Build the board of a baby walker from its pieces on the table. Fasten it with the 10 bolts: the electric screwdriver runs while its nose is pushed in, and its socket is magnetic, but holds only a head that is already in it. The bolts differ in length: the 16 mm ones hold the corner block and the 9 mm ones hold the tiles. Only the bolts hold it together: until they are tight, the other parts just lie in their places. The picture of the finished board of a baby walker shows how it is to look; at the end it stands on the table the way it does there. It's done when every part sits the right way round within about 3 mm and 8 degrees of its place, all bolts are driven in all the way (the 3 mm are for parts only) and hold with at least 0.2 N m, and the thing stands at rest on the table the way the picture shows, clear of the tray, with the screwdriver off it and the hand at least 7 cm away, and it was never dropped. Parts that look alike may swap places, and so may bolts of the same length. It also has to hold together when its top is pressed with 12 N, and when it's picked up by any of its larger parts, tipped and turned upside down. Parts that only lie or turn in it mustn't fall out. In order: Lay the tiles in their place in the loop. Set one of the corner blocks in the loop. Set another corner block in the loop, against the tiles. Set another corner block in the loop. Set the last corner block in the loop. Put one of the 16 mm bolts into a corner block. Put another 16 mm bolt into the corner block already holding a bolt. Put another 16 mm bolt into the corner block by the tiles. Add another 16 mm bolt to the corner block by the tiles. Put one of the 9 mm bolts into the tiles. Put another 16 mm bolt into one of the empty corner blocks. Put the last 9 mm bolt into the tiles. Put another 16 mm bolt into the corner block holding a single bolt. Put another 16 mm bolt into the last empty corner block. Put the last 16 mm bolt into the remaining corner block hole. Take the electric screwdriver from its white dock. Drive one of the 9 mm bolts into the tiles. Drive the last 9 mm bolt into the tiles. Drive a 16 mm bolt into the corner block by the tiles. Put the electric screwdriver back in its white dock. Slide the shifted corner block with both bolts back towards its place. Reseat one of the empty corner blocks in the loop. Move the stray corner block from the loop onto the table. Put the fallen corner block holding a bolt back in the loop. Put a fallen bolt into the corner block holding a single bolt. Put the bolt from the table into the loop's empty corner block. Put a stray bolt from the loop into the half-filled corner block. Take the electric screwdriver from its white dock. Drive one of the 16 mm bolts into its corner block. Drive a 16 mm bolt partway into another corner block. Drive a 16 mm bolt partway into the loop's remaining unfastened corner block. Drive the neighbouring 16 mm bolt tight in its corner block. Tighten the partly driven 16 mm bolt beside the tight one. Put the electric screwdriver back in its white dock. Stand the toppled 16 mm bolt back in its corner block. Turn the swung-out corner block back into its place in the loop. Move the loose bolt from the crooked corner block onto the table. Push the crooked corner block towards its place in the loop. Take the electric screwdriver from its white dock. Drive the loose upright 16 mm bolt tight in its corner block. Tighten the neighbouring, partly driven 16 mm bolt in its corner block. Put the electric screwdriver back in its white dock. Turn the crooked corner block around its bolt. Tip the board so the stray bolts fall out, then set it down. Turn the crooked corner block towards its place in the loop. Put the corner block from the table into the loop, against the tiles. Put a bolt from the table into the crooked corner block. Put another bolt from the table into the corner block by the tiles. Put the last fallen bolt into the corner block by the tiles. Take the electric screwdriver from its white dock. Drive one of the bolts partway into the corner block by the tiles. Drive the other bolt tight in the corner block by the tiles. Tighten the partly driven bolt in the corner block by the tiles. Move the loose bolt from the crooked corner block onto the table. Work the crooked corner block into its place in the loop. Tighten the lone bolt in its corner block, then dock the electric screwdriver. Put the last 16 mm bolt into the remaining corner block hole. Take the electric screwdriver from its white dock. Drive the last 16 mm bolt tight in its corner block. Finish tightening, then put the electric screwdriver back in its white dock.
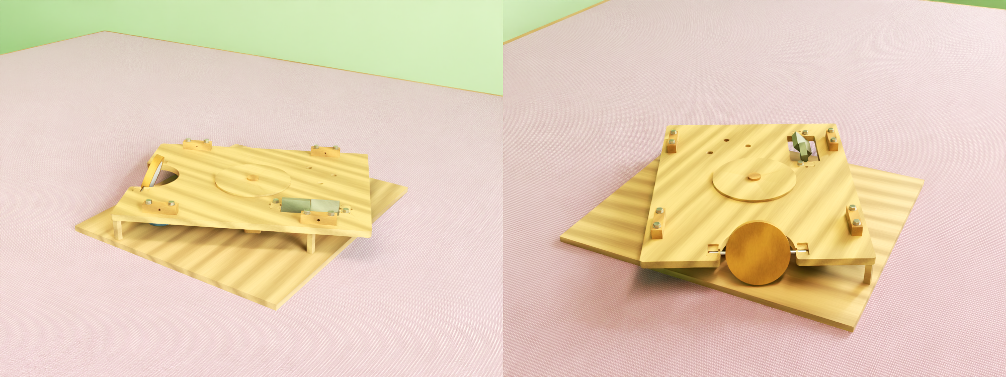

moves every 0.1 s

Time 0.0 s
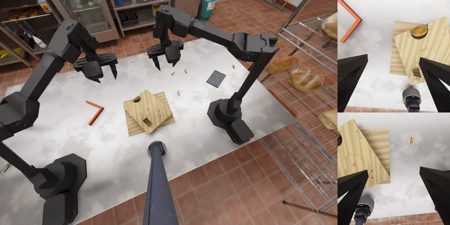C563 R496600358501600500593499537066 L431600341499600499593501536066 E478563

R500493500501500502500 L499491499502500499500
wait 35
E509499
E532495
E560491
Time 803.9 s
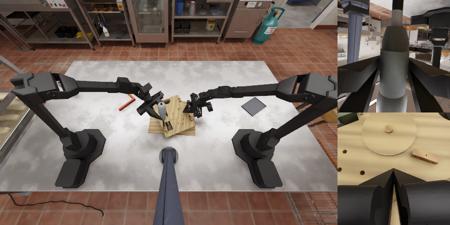C560 R521658335442582502495494600000 L495622307572519433568500573029 E500560

L501465499
L501466499502500495500
L501467499
L500467499
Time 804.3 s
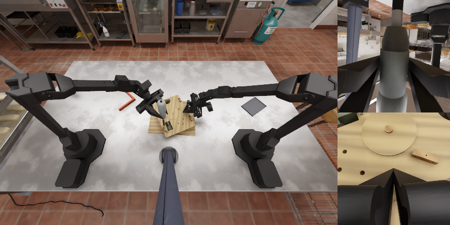C560 R521658335442582502495494600000 L495618307572519433568500574029 E500560

L500468499
L500470499502501495500
L500473499
hold
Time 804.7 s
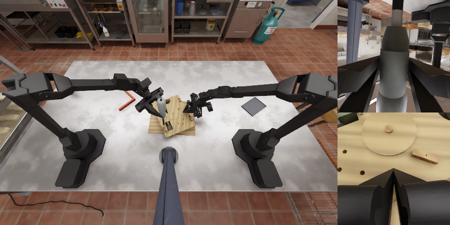C560 R521658335442582502495494600000 L495615307572519433568501573029 E500560

hold
hold
hold
hold
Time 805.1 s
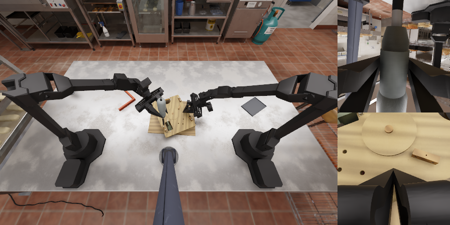C560 R521658335442582502495494600000 L495615307572519433568501573029 E500560

hold
hold
hold
hold
hold
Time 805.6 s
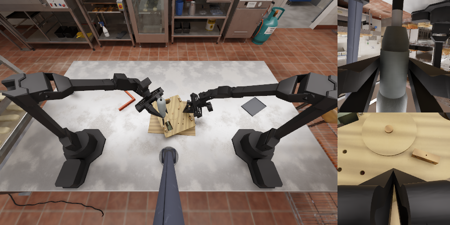C560 R521658335442582502495494600000 L495615307572519433568501573029 E500560

hold
hold
hold
hold
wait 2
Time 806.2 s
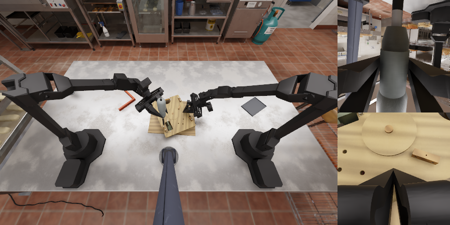C560 R521658335442582502495494600000 L495615307572519433568500573029 E500560

hold
hold
hold
hold
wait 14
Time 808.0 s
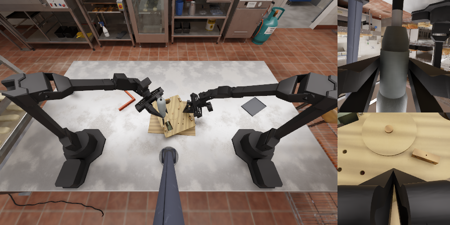C560 R521658335442582502495494600000 L495615307572519433568500573029 E500560

hold
hold
hold
hold
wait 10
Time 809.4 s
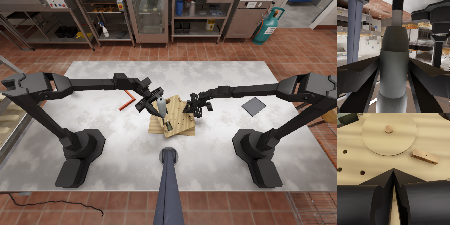C560 R521658335442582502495494600000 L495615307572519433568500573029 E500560

hold
hold
L500480499
L502483497501501496500
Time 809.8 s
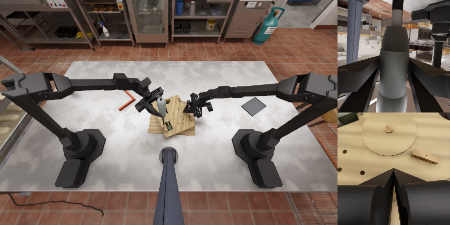C560 R521658335442582502495494600000 L495615307572519433568500573029 E500560

L504485495500503497500
L506484490500505498500
L507483486500507498500
L507489485500507498500
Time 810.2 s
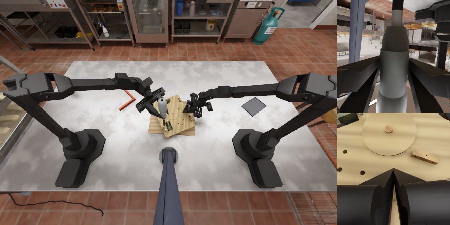C560 R521658335442582502495494600000 L497613304568519429572501570029 E500560

L506494488
L504499492
L502501496500501498500
L501500499
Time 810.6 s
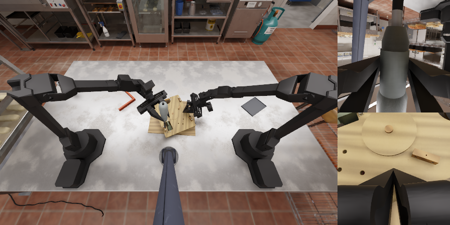C560 R521658335442582502495494600000 L497615301566519427574501567029 E500560

hold
hold
hold
hold
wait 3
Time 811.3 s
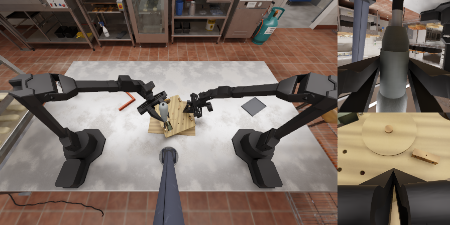C560 R521658335442582502495494600000 L497616301566519427574501567029 E500560

hold
hold
hold
hold
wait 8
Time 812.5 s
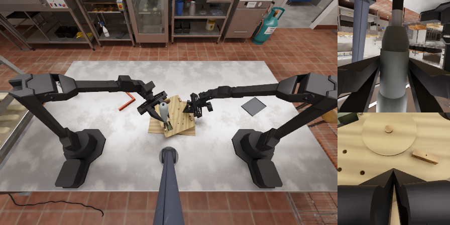C560 R521658335442582502495494600000 L497616301566519427574501567029 E500560

hold
hold
hold
hold
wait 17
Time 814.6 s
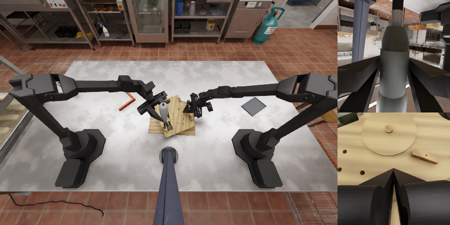C560 R521658335442582502495494600000 L497616301566519427574502567029 E500560

hold
hold
hold
hold
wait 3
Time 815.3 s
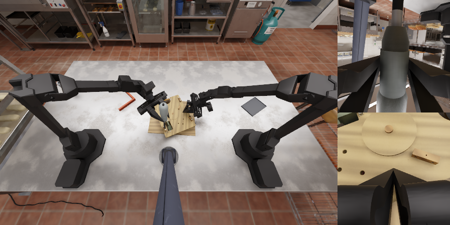C560 R521658335442582502495494600000 L497616301566519427574502567029 E500560

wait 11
L501492500
hold
hold
hold
hold
L502490501500496498500
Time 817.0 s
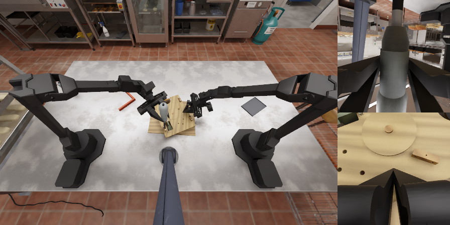C560 R521658335442582502495494600000 L497616301566519427574502567029 E500560

L504486502499489499500
L506483504499482500500
L507478505499479500500
L508478505499478500500
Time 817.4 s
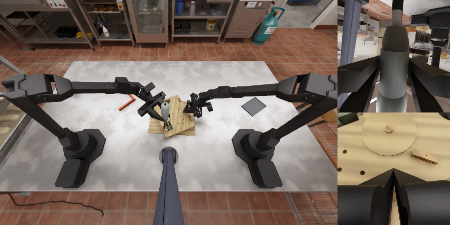C560 R521658335442582502495494600000 L499617303575521437563506577029 E500560

L507482506498480500500
L506484505498482500500
L504484505498484499500
L503483503499487499500
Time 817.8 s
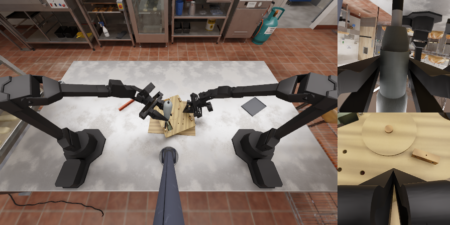C560 R521658335442582502495494600000 L501617305585524453546510588029 E500560

L502482502499491498500
L502484501500494498500
L502490501500496498500
L501493500500498498500
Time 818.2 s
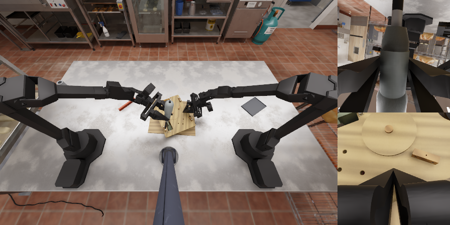C560 R521658335442582502495494600000 L502618306588525460539512591029 E500560

L501494499
L501494499
L501495499
L502496499
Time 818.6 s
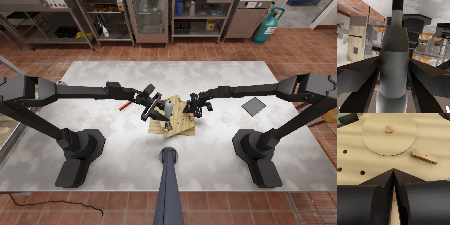C560 R521658335442582502495494600000 L502618306588525460538511592029 E500560

L502497499
hold
hold
hold
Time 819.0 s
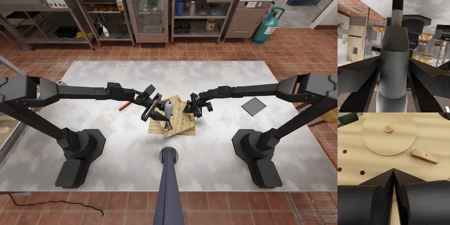C560 R521658335442582502495494600000 L502620306588525460538511592029 E500560

L501493498
hold
hold
hold
hold
L502492499
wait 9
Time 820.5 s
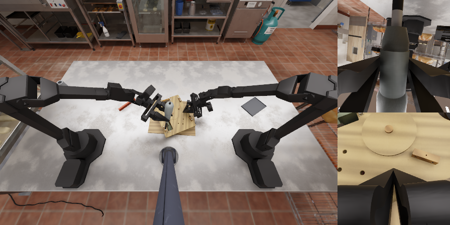C560 R521658335442582502495494600000 L502620306588525460538512592029 E500560

hold
hold
hold
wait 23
L502492499
